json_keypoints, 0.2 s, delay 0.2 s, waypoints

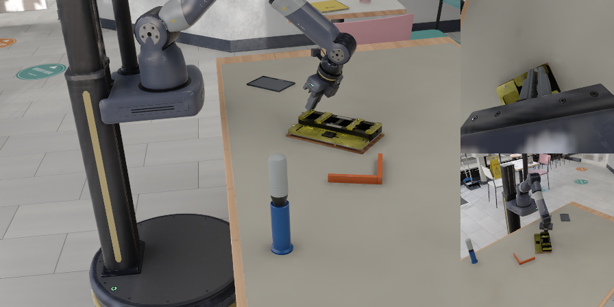R 496 -105 62, -33 37 -87, 77 64 -2, 6. Base. Camera 230 -1797 763, 1 90 -44, 100 -5 -8
{"arm": {"points": [535.8, -149.8, 165.8, 486.2, -113.4, 61.9, 506.3, -96.8, 61.5]}, "base": [0.0, 0.0, 0.000]}

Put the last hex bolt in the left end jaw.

{"arm": {"points": [535.1, -149.6, 164.7, 488.3, -111.2, 60.6, 503.8, -98.4, 60.3]}, "base": [-0.3, -0.3, 0.000]}
